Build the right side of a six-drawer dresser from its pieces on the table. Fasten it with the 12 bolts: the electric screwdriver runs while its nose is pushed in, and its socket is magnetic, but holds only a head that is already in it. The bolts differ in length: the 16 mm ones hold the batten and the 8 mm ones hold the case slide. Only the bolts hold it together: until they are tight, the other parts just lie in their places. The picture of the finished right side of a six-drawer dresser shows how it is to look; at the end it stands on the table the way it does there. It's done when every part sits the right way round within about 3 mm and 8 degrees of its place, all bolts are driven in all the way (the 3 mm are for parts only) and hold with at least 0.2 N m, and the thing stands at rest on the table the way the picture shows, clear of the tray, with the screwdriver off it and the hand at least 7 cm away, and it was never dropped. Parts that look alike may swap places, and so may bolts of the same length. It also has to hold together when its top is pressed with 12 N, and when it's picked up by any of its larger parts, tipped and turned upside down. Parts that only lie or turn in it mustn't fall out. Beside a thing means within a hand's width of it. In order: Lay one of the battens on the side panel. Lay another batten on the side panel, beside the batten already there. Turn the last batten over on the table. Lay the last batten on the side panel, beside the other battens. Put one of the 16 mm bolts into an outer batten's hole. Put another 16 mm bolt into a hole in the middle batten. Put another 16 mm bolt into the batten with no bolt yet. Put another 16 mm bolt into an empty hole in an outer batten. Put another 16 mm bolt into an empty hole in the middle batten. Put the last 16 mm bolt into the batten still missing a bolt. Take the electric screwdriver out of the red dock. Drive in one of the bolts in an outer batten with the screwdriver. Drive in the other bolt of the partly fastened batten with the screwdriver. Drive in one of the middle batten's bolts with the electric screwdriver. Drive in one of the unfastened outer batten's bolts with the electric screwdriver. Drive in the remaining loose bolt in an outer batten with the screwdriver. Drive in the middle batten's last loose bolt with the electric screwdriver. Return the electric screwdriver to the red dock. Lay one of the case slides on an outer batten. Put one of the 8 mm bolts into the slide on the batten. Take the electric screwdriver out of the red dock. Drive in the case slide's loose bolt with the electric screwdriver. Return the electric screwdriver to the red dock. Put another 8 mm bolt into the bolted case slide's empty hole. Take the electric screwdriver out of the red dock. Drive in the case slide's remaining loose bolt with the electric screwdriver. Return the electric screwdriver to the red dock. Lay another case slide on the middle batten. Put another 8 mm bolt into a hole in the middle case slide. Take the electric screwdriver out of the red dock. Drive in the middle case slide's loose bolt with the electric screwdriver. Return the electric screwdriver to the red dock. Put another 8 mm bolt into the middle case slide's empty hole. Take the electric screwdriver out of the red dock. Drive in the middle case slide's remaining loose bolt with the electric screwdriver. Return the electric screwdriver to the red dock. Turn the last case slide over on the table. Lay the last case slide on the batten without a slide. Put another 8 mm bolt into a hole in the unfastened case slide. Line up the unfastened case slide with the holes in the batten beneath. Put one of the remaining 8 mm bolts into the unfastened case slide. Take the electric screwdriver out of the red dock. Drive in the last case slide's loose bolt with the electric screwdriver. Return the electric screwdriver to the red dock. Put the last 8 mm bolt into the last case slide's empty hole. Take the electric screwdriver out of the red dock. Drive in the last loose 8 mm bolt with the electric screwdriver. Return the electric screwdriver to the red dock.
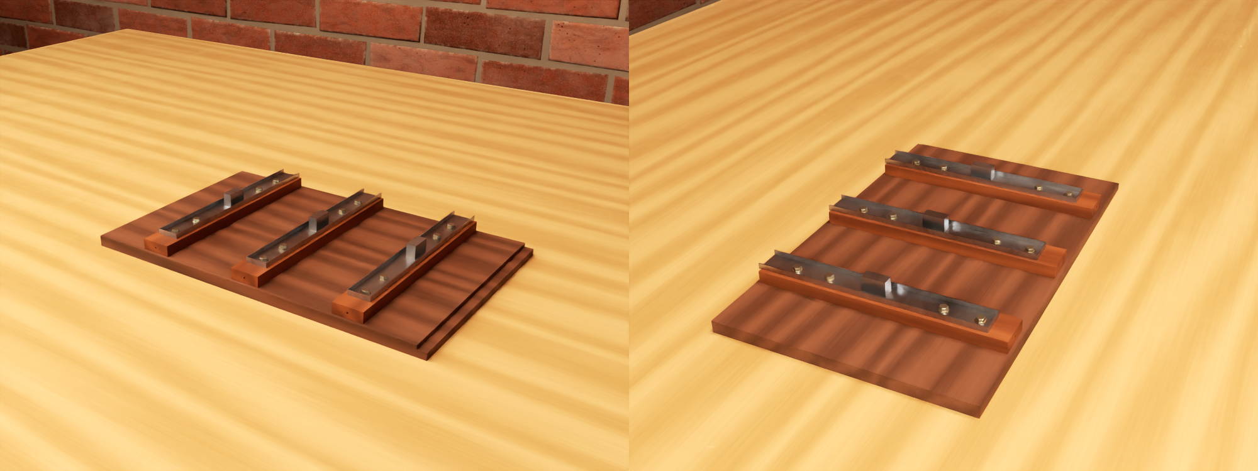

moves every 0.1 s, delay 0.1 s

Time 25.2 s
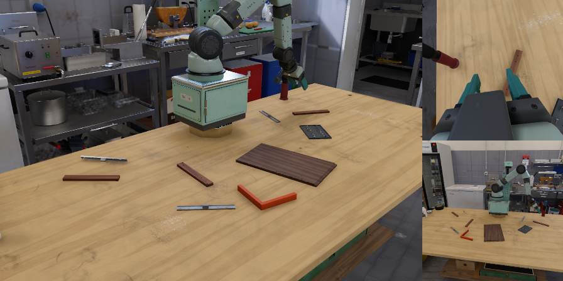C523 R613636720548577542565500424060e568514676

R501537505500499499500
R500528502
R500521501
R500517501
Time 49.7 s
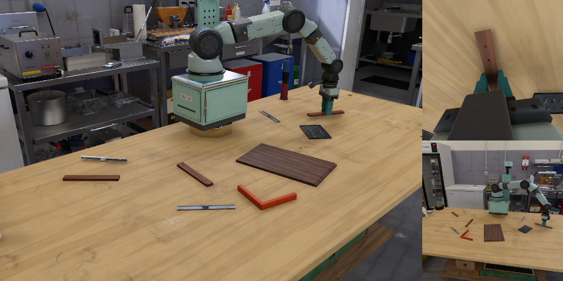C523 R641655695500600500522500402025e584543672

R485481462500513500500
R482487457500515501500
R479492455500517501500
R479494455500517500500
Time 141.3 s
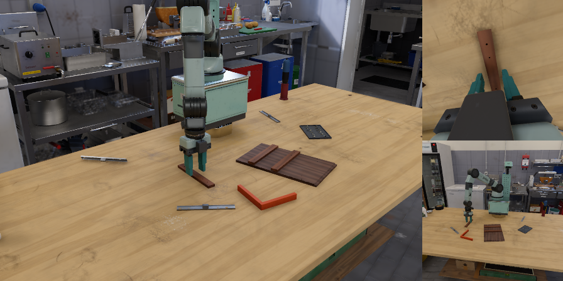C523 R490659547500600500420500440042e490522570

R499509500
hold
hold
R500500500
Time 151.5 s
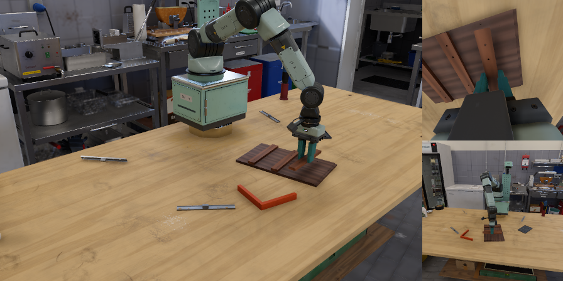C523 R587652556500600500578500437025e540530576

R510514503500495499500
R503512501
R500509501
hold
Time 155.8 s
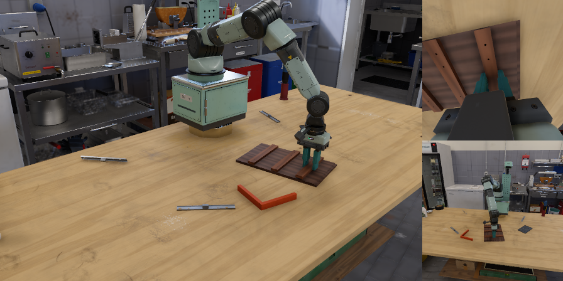C523 R590658557499600500581501441025e543536576

R500502500
hold
R500501500
R500501500
R500502500
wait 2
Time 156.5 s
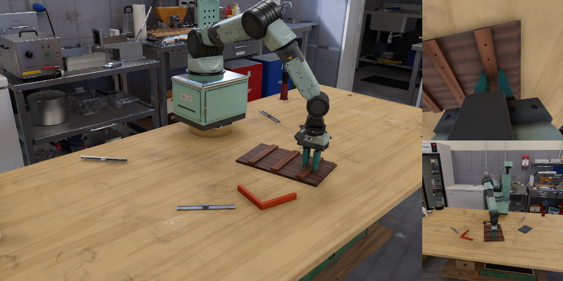C523 R590659557499600501580501441025e543536575

hold
hold
hold
Re505498504
hold
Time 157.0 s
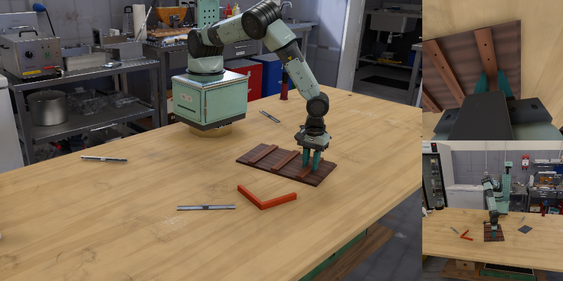C523 R590659557499600501580501441025e544536576

hold
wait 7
R500501500500500500517
hold
hold
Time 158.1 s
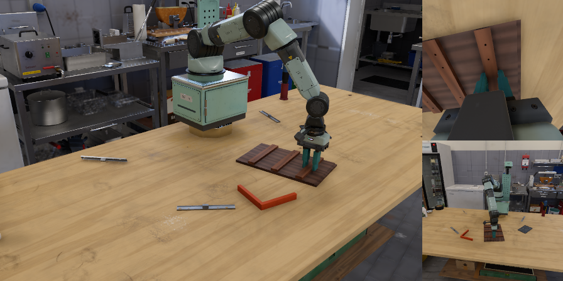C523 R590659557499600501580501441030e544536576

hold
hold
R500500500
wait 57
R500496500
R501487500499501500500
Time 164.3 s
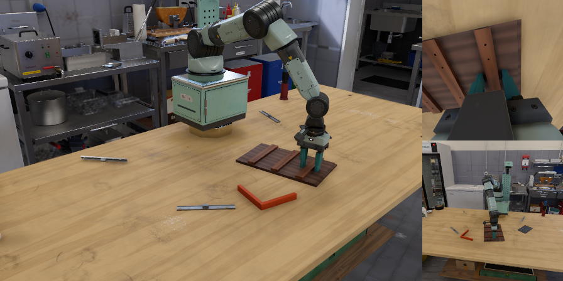C523 R590659557499600501581501441042e544536576

R502479502498505499528
R503475510496513497500
R503476516493521496500
R503481520492526494500
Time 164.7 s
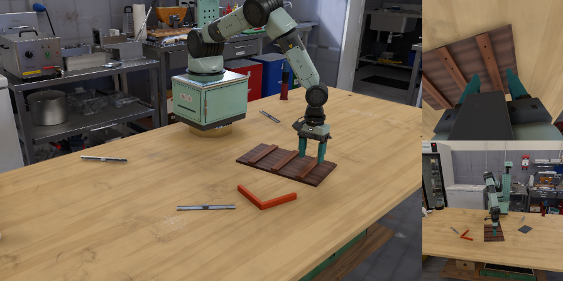C523 R591649561503600494568494427070e546524584

R502487521492528492500
R501493520492528491500
R502496520493528490500
R502497520494527488500
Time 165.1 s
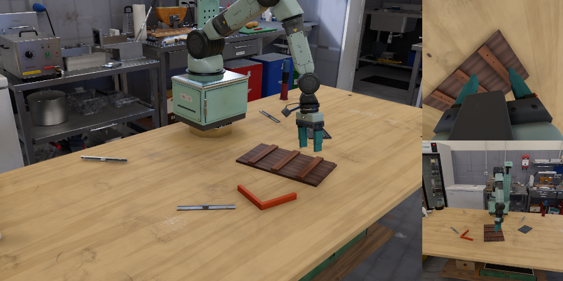C523 R592645569511597480531477408070e558514604

R502498521495527487500
R501499520496527486500
R500499520497527485500
R499498520497526484500
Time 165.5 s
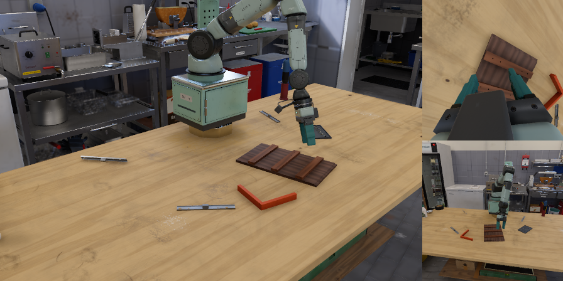C523 R592644578521592468486470406070e569514625

R499498520498524483500
R499499519499524482500
R499500518500524481500
R501502517501522480500
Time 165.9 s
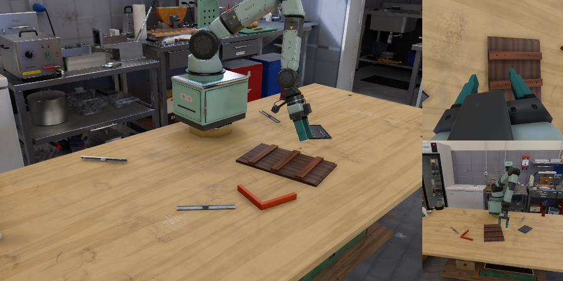C523 R592643587531585456445478419070e573516636

R501505515502520481500
R500511514503517483500
R500514510502511488500
R500515506501506493500
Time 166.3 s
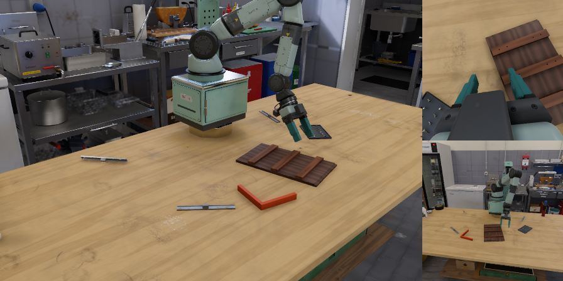C523 R592647592539577450424497435070e577522636

R500513503501503497500
hold
hold
R501500500
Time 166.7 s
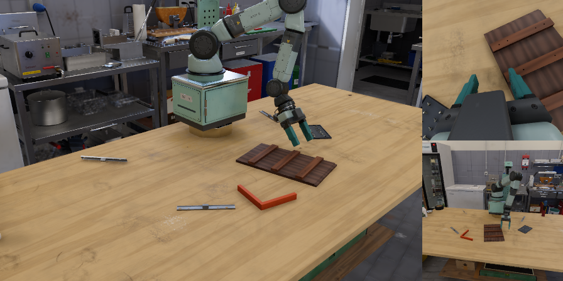C523 R592651593540577450422500437070e579526635

hold
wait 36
R500498501
R501490502500499500500
R503484505501497502524
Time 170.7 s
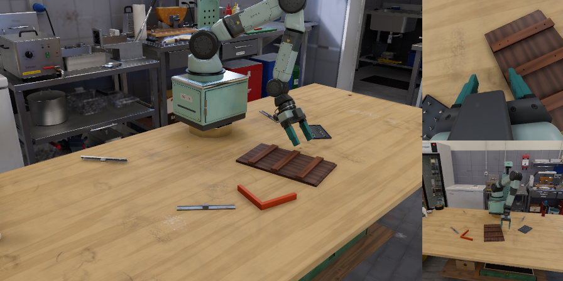C523 R592650593540577450422500437070e579525635

R511486516503491506500
R518493527505486511500
R523498534507483514500
R524500535507482514500
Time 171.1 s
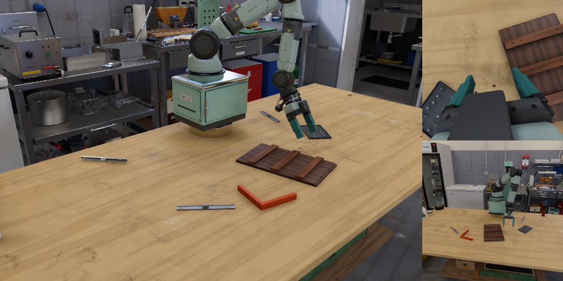C523 R598645602538584460433495426093e574517639

R525501534507481513500
R524502534507481513500
R522502534506481513500
R522502536506481513500
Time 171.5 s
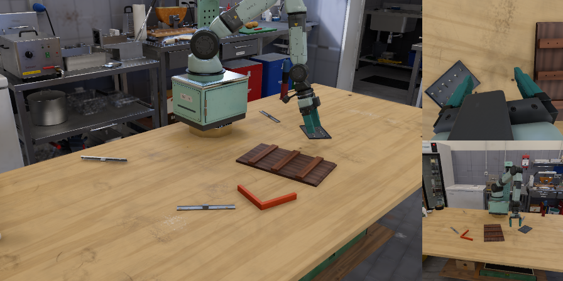C523 R609646618526594480462492408094e572513644

R522501537506481513500
R523500537506482513500
R524501537506483512500
R522503534505484511500
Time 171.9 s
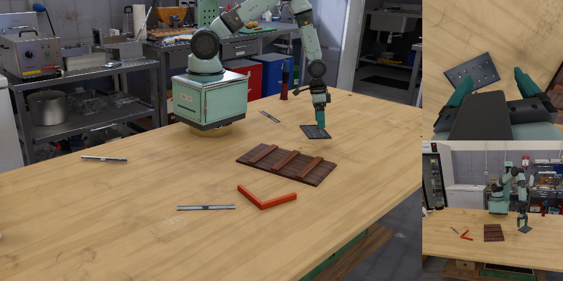C523 R619646635511599494490495401094e575516646

R518505529504487509500
R513507524503490507500
R508510515502493504500
R504511508501496502500
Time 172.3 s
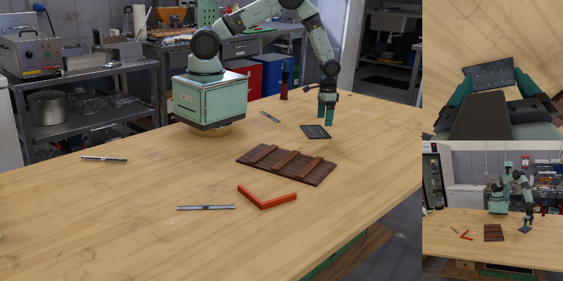C523 R625649645501600499506499400094e579523647

R501507502
hold
R500500500
hold
hold
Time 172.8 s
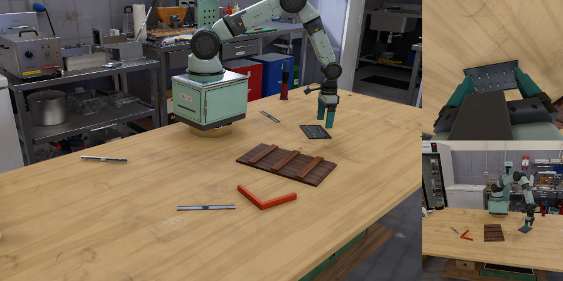C523 R626651646500600499507499400094e580525647

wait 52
R500500500500500500460
R498497503500501499460
R494492508500502499460
R487495516500504498460
R480505524500506497460
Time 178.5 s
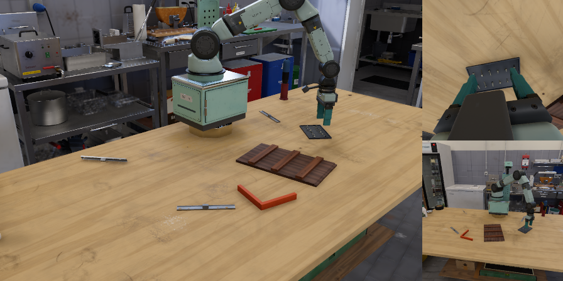C523 R623649649502600499504499400061e578522650

R481513521500505498465
R488516512500503499500
R495515504501502499500
R498512501
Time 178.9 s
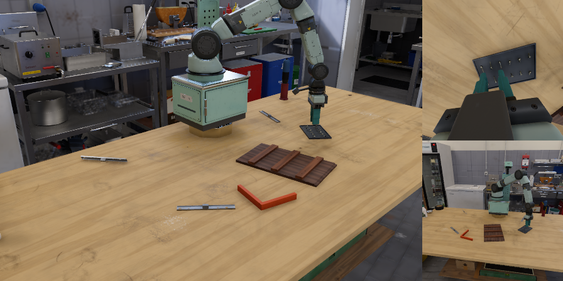C523 R617655655504600500498500400026e579523655

R500507500500500500500
hold
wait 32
R500501500500500500486
hold
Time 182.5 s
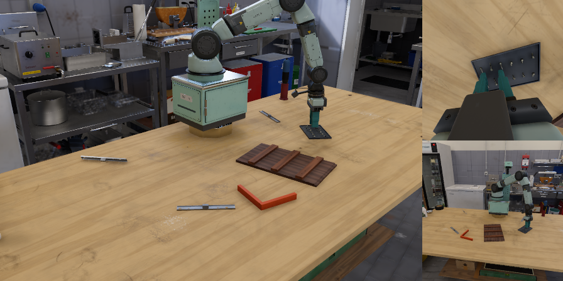C523 R617657655504600500498500400026e580525655

hold
hold
R501501500
R501506499
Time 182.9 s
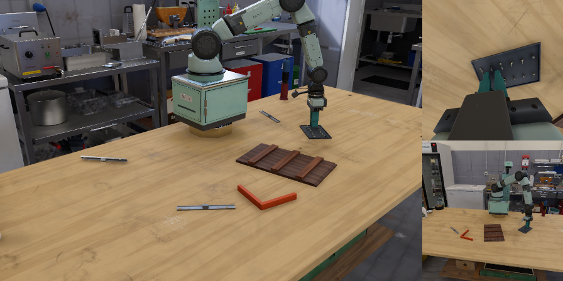C523 R617658655504600500498500400012e580525655

R501509499
R501508500
R500505501
hold
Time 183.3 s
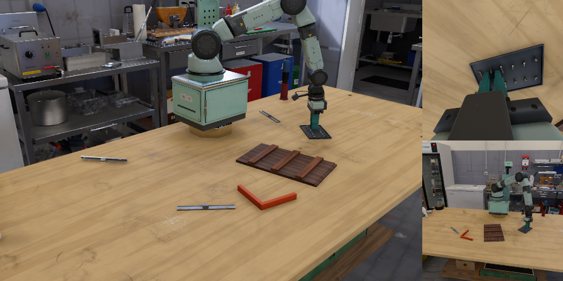C523 R617661655504600500498500400012e581528655

hold
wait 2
R500501500500499500488
hold
hold
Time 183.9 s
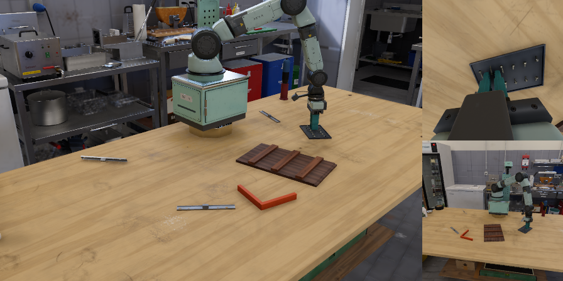C523 R617661655504600500499500400007e581528655

hold
hold
hold
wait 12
R500498499
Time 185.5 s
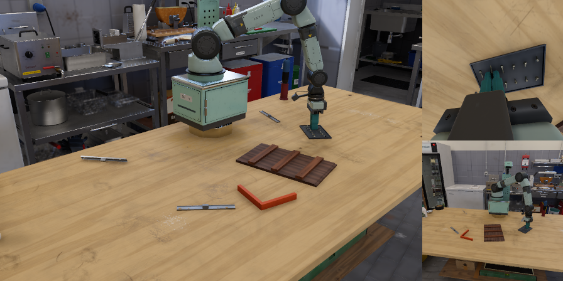C523 R617661655504600500499500400006e581528654

R498488498499500501500
R495479493498500503500
R487477480493499508500
R478480468489499513500
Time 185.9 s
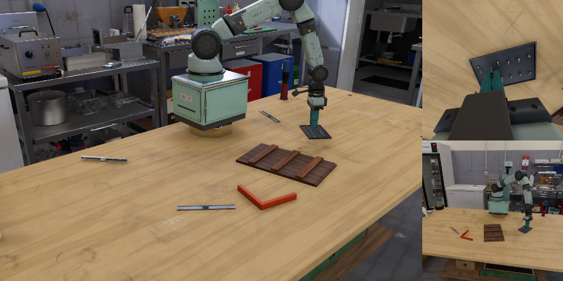C523 R615654651499600495500495400006e578522656

R472484461488498517500
R469489459488498520500
R467491460489498522500
R466493461490498523500
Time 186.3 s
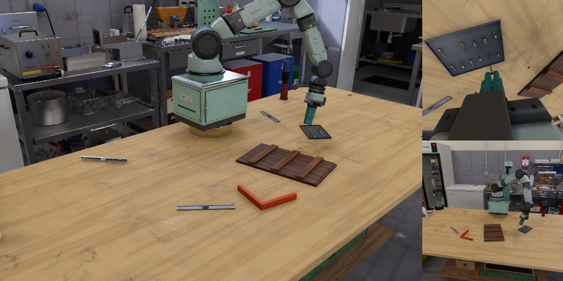C523 R602648634472594478506479402006e578523658

R465494462492499524500
R464494463494500526500
R464494465496500527500e513528489
R464494466498501528500
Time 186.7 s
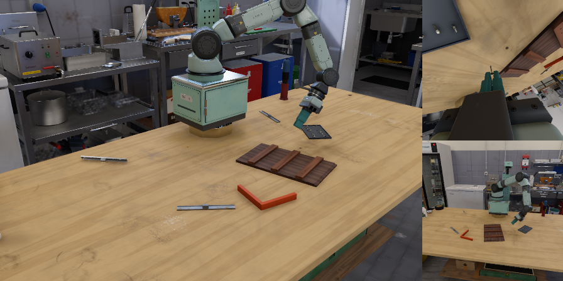C523 R586645618440574470517475405006e583532654

R466495469501502527500
R466496471503503528500
R467497473504504528500
R470498475505505527500
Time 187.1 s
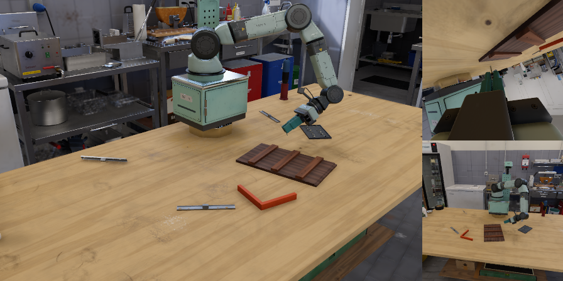C523 R572643605414545475521486403006e588547644

R474501479506506524500
R480504484506505519500
R487508491505503512500
R492512496503502507500
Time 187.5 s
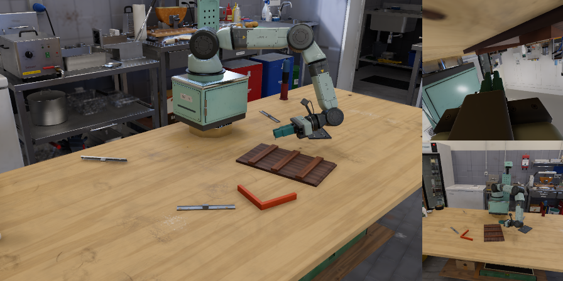C523 R563645598403520484516500401006e589563634

R497512498
R500510499
R500506500
hold
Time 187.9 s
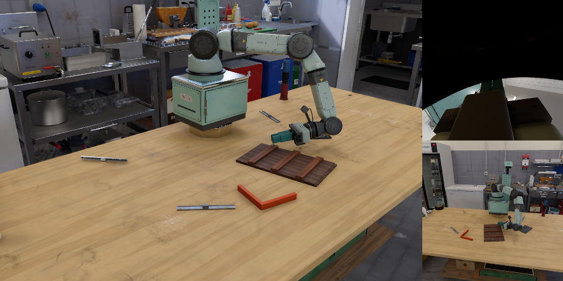C523 R562649598403517485515501401006e588568633

hold
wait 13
R501502501
R501503501500499499500
hold
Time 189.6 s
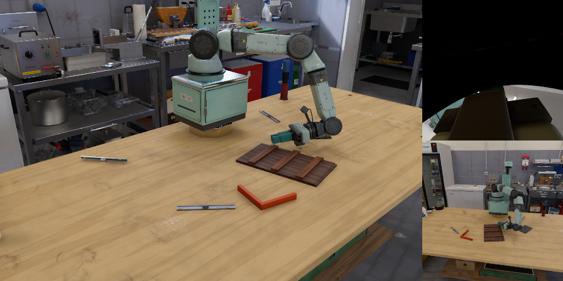C523 R562650598403518485515501401006e588568633

R500501500
hold
hold
R500501500
hold
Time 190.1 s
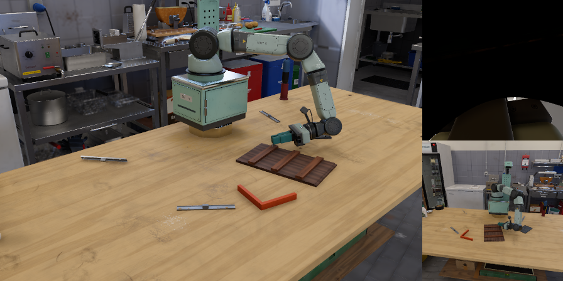C523 R562650598403518484516500401006e588569633

hold
R500501500
hold
hold
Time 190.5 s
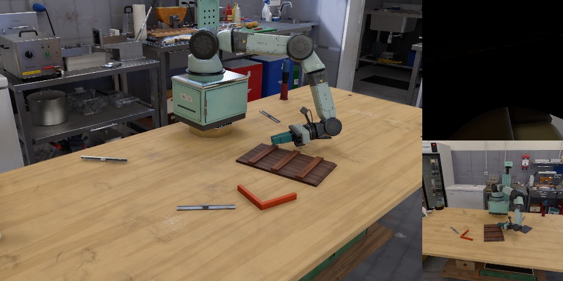C523 R562651598403518484516500401006e588569633

hold
R500501500
hold
R500501500
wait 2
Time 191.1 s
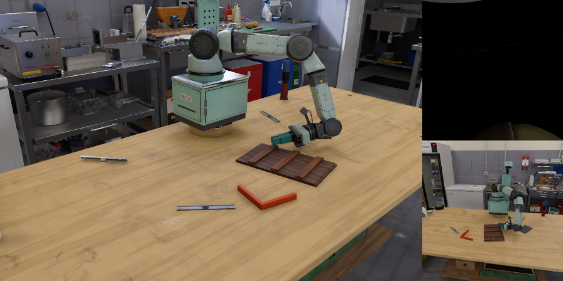C523 R562651598403518484516501401006e588569633

R500501500
hold
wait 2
R500501500
hold
